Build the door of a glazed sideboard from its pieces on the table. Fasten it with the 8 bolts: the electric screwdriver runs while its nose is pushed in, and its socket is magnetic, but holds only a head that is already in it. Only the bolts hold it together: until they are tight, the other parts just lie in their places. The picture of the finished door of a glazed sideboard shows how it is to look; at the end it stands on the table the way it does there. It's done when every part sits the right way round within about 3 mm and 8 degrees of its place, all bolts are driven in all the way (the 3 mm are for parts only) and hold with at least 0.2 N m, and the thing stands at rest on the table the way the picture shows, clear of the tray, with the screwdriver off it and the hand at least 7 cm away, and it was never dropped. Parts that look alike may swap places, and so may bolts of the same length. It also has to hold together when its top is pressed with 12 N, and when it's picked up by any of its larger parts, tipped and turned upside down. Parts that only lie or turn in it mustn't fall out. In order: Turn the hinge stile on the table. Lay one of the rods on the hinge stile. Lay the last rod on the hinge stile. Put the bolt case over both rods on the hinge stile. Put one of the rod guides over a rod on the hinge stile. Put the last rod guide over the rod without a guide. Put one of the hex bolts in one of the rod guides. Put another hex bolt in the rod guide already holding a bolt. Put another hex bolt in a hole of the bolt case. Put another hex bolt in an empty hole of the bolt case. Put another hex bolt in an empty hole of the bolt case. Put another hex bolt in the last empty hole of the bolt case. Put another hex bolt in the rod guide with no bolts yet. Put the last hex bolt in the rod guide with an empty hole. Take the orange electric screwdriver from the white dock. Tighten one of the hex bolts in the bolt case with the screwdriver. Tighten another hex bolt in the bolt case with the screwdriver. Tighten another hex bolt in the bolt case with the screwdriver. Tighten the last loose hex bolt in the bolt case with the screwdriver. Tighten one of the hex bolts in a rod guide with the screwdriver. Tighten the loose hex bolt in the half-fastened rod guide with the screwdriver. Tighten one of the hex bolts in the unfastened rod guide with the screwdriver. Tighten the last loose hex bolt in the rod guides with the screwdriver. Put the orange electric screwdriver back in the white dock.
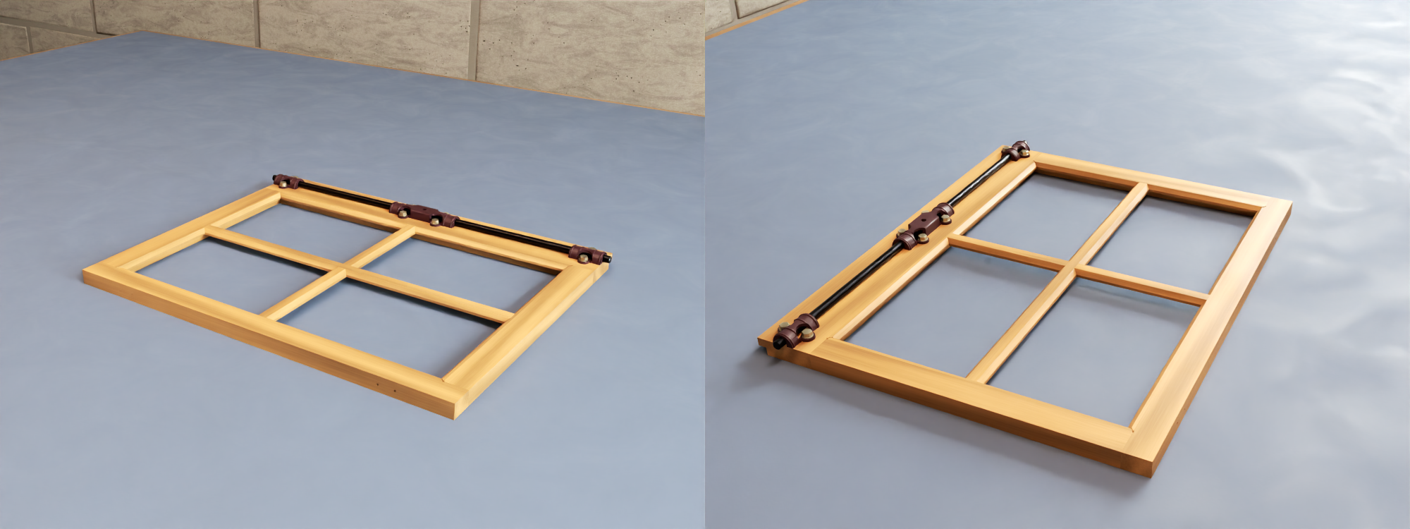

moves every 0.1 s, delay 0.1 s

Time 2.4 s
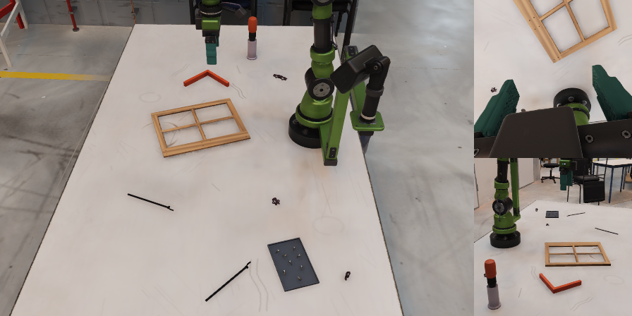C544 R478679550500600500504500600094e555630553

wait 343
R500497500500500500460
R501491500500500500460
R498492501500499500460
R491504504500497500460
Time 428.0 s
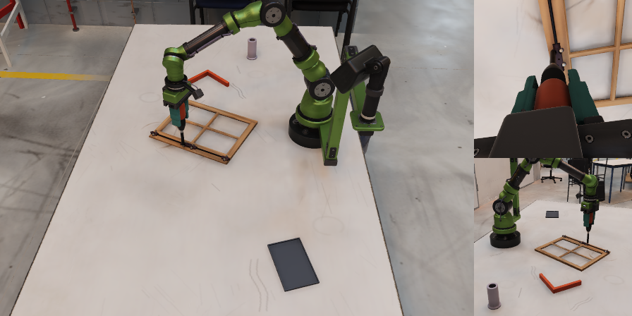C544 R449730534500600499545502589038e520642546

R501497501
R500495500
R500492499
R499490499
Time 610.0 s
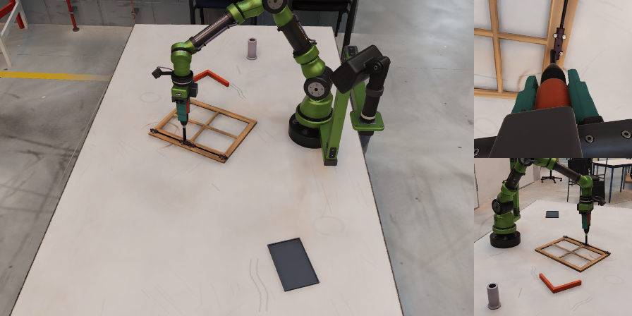C544 R453731541491600497484496401037e526640565

R510502502496500511500
R510502502497500511500
R509502501497500510500
R509503502497499510500
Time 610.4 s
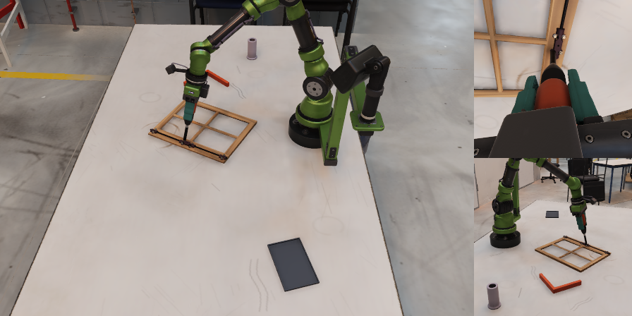C544 R457731542474596492485488402037e537635564

R509504502497499509500
R508503501497500508500
R507501501498500507500e512497501
R505497501499500505500
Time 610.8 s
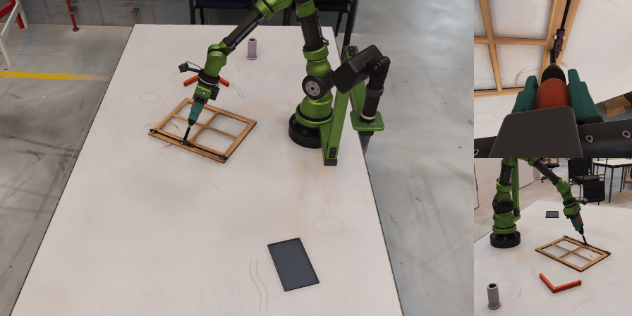C544 R460733543461591488487482402037e544632563

R503493501499500503500
R500491500500502499500
R496490497501506494500
R491490493502510487500
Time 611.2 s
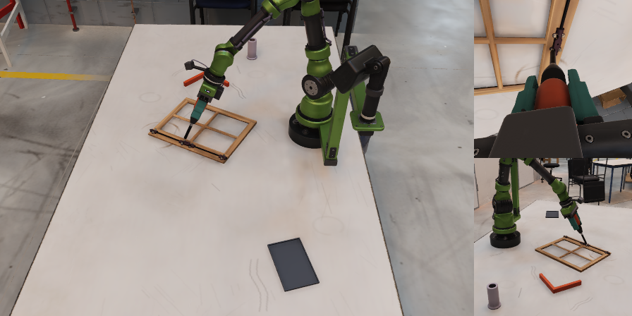C544 R461730543459591489485482403038e545632562

R486491492504515481500
R484493494504517479500
R486496497502516480500
R491498499500512484500
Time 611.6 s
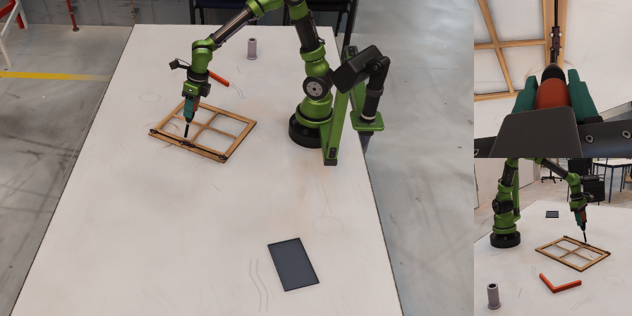C544 R456727540485599499461493408038e528638564

R494499500499508489500
R497500500499504494500
R499500500500502498500
hold
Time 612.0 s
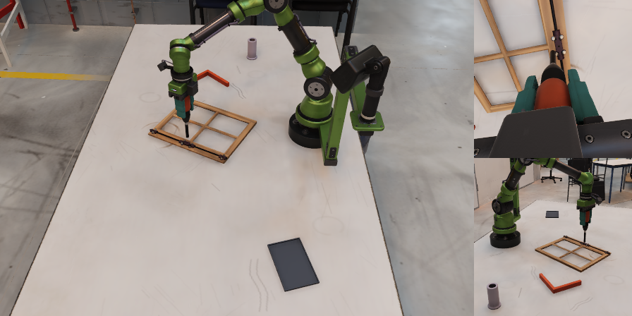C544 R453727540500600499451499413038e522642564

hold
hold
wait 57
R498500500
R494503500
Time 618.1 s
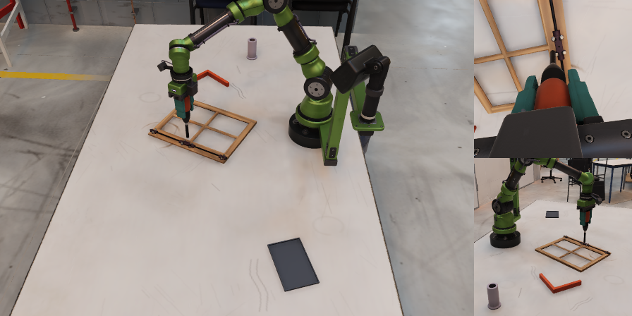C544 R453727540499600500451499413037e522642564

R492505500
R493505500
R496504500
hold
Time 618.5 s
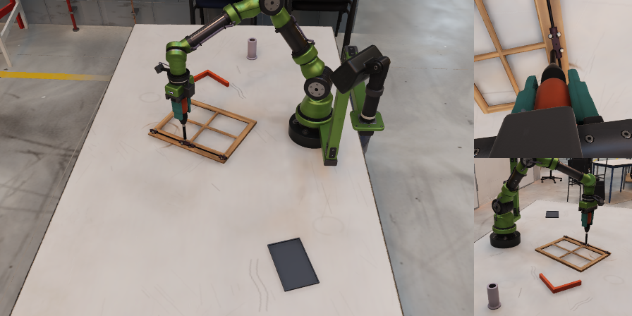C544 R450729540499600500451499413037e519644565

R500500500
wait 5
R500500500
R500501500
R500502500
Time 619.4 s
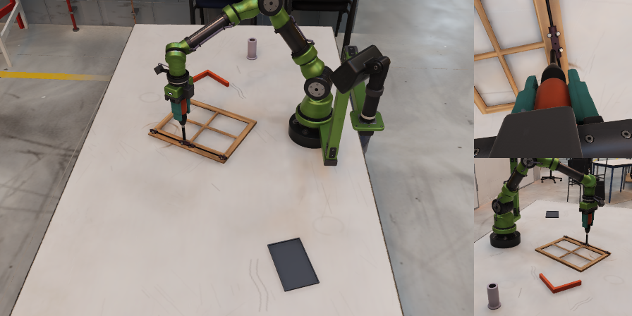C544 R450730540499600500451499413037e519644565

hold
R500501500
R500502500
hold
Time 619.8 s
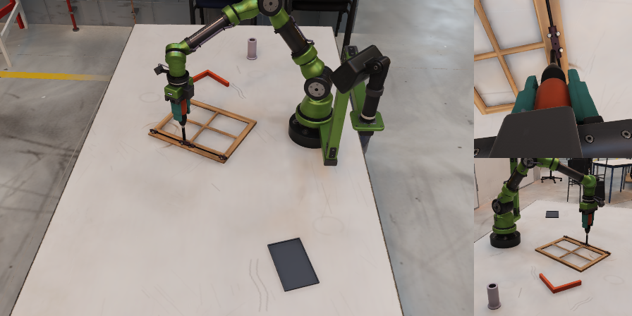C544 R450730540499600500451499413037e519644565

hold
hold
hold
hold
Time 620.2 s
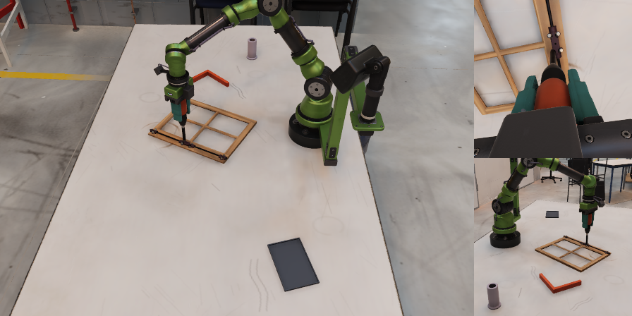C544 R450730540499600500451499413037e519644565

R500502500500503500500
R500502500500510500500
R500502499500516500500
R500502499500519500500
R500501499500520500500
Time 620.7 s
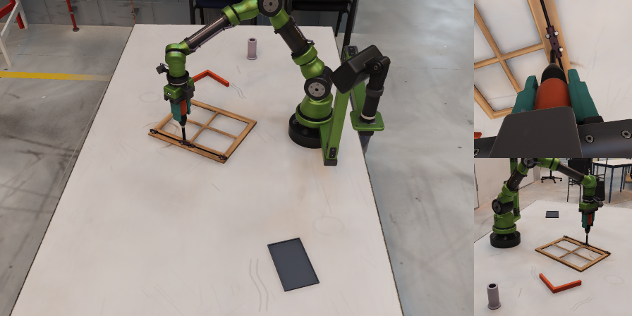C544 R450730540499600500437500422037e519644563

R500501500499520500500
R500502500499519500500
R500502499500519500500
R500502499500519500500
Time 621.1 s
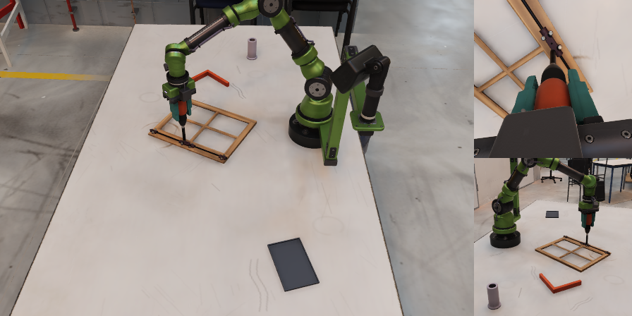C544 R450730540499600500418500443037e519643562

R500501499500520500500
R500501500500520500500
R500501500500519500500
R500500500500519500500
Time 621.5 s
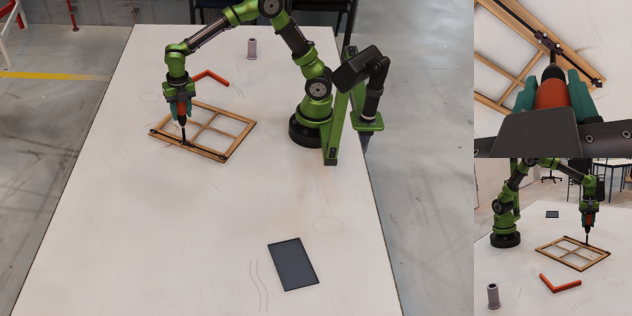C544 R450731540500600500405500470037e519643560

R500500499500520500500
R500500499500517500500
hold
R500500500499502500500
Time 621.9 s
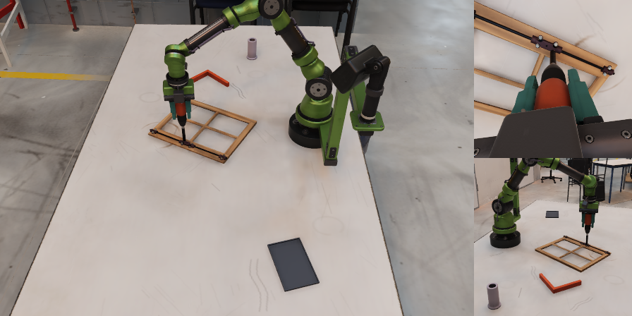C544 R450731540500600501400500495037e519643559

hold
hold
Re501499495
hold
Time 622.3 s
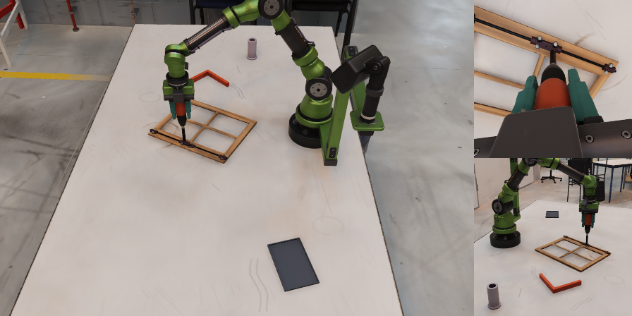C544 R450731540500600500400500495037e519643558

hold
hold
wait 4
R501501500
R502502501
